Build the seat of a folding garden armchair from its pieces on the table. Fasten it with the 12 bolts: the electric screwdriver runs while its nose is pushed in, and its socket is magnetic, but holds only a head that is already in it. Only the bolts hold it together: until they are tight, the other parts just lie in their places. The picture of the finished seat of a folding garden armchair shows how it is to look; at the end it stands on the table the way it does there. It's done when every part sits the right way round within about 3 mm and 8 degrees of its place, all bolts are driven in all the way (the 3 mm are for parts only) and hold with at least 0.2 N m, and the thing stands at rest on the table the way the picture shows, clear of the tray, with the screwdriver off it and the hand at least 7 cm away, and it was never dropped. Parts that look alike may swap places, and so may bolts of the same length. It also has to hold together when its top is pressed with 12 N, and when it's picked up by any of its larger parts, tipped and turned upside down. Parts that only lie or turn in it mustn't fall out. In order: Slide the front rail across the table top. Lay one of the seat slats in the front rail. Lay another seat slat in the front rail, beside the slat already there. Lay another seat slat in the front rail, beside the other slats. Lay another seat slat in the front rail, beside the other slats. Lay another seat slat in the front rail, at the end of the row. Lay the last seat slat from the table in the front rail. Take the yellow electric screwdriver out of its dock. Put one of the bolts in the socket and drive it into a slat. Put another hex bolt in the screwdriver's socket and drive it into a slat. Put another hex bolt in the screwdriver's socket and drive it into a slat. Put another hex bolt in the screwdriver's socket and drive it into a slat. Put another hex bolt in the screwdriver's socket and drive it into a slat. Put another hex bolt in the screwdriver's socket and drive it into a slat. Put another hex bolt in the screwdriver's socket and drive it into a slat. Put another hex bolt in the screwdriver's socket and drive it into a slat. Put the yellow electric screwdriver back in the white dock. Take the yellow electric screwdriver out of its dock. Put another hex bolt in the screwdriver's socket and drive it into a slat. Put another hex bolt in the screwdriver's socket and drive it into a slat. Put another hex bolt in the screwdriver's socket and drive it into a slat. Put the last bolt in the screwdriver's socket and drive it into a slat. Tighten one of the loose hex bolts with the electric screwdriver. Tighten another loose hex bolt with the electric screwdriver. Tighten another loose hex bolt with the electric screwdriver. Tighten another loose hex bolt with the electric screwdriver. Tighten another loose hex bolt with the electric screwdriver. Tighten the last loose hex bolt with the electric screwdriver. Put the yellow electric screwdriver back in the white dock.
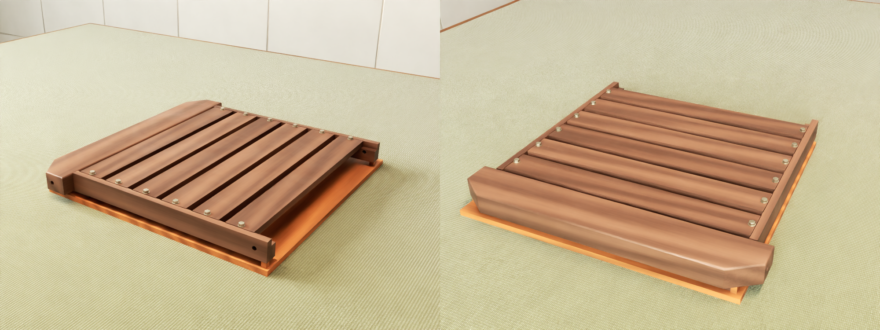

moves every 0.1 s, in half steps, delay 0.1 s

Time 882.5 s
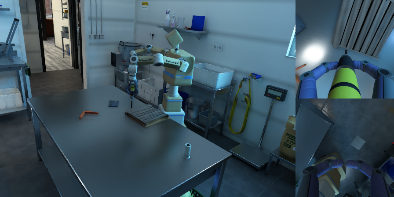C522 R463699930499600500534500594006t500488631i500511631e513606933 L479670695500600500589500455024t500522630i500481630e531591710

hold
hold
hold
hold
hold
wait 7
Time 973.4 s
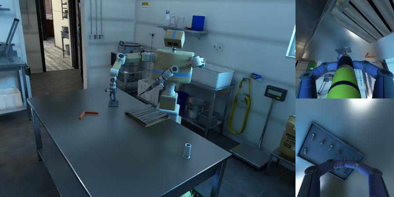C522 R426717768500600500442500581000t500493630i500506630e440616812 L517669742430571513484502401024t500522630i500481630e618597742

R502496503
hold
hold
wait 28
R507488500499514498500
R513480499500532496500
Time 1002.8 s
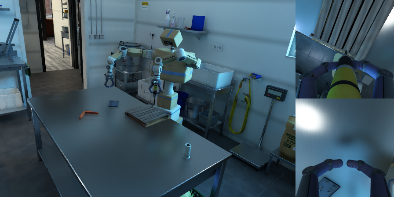C522 R409699819500600500574500567007t500488630i500512631e441605857 L531677731500600490407503537024t500522630i500481630e582584746

hold
hold
hold
hold
hold
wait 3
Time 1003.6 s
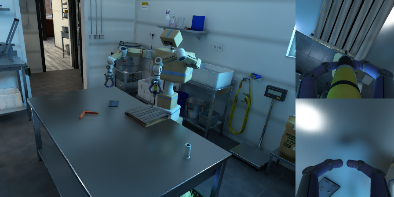C522 R409699819500600500574500567007t500488630i500512631e441605857 L531677731500600490407503537024t500522630i500481630e582583746

hold
hold
hold
hold
hold
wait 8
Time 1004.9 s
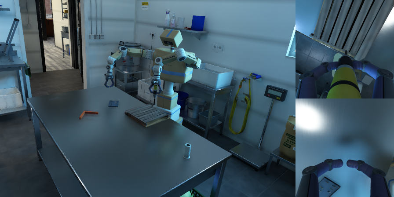C522 R409699819500600500574500567007t500488630i500512631e441605857 L531677731500600490407503537024t500522630i500481630e582583746

hold
hold
hold
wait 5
L503500501
L503506501
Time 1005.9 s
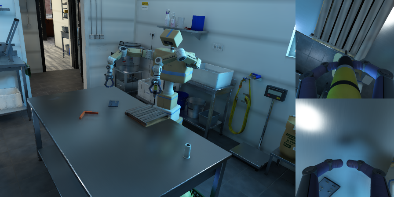C522 R409699819500600500574500567007t500488630i500512631e441605857 L531677731500600490407503537024t500522630i500481630e582583746

L504510502
L504510502
L504506502
L504504502
L504502502
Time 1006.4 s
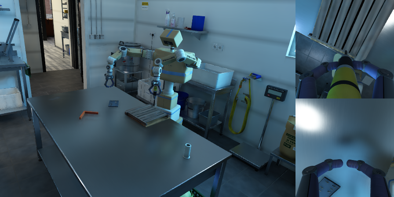C522 R409699819500600500574500567007t500488630i500512631e441605857 L531680731500600490407504537024t500522630i500481630e582585745

L504502502
hold
L503498501
hold
hold
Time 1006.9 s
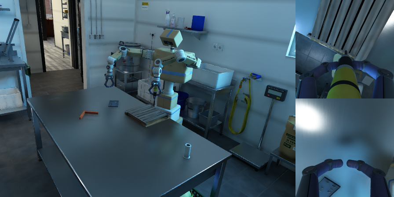C522 R409699819500600500574500567007t500488630i500512631e441605857 L531681731500600490407503537024t500522630i500481630e582586745

L504496500
hold
L506496501
L503496505
L502494503
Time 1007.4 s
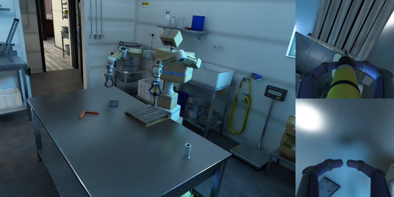C522 R409699819500600500574500567007t500488630i500512631e441605857 L531681731500600490407503537024t500522630i500481630e582586745

L500494500
hold
L504496500
L507496500
L508498502
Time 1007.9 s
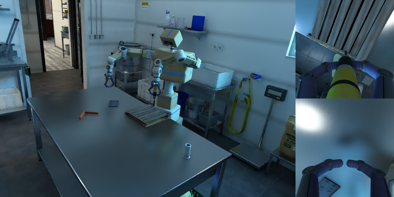C522 R409699819500600500574500567007t500488630i500512631e441605857 L531681731500600490407504537024t500522630i500481630e581586745

hold
L504498502
hold
hold
hold
L503496501
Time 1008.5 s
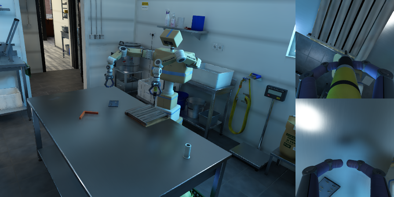C522 R409699819500600500574500567007t500488630i500512631e441605857 L531681731500600490407503537024t500522630i500481630e582586745

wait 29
L504500502
L506502501
L506502501
hold
hold
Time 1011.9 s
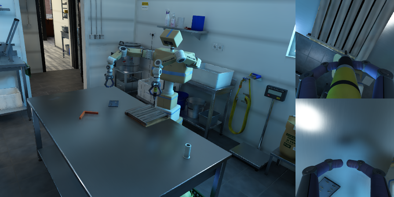C522 R409699819500600500574500567007t500488630i500512631e441605857 L531682731500600490407503537024t500522630i500481630e582587745

L504498502
L503498501
L503500501
L504498500
hold
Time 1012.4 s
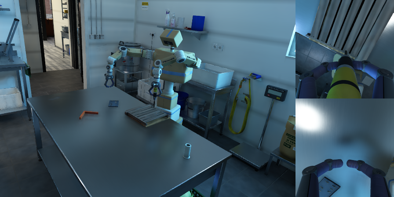C522 R409699819500600500574500567007t500488630i500512631e441605857 L531683731500600490407503537024t500522630i500481630e581587745

hold
L504496500
L503496501
hold
L502496503
hold
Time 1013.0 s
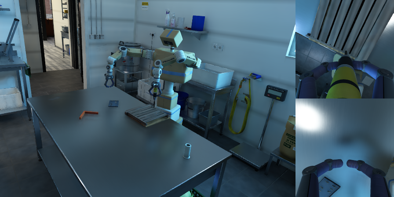C522 R409699819500600500574500567007t500488630i500512631e441605857 L531683731500600490407503537024t500522630i500481630e581587745

L502496503
hold
L502496503
hold
hold
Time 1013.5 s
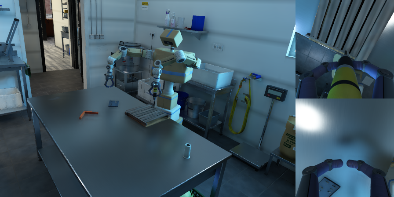C522 R409699819500600500574500567007t500488630i500512631e441605857 L531683731500600490407504537024t500522630i500481630e581587745

L504496500
L506498498
hold
hold
hold
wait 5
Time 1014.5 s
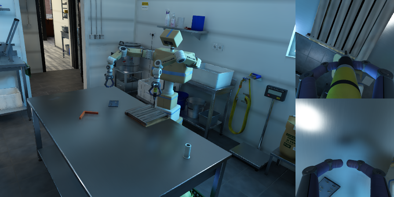C522 R409699819500600500574500567007t500488630i500512631e441605857 L531683731500600490407503537024t500522630i500481630e581587745

hold
hold
hold
hold
hold
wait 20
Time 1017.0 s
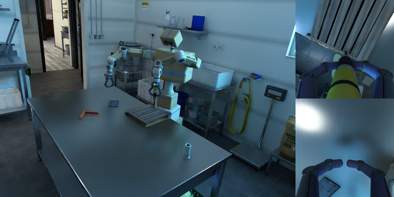C522 R409699819500600500574500567007t500488630i500512631e441605857 L531683731500600490407503537024t500522630i500481630e581587745

L503500501
L503502501
L504506502
hold
L504506500
L504508500
hold
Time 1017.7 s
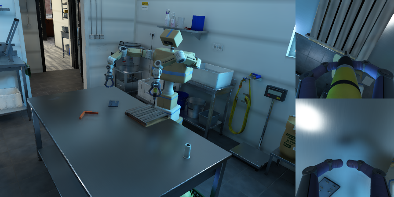C522 R409699819500600500574500567007t500488630i500512631e441605857 L531684731500600490407503537024t500522629i500481629e581588745

hold
hold
hold
hold
hold
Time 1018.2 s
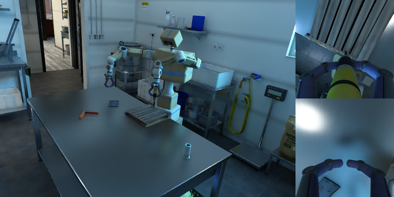C522 R409699819500600500574500567007t500488630i500512631e441605857 L531684731500600490407503537024t500522629i500481629e581588744

hold
hold
hold
hold
hold
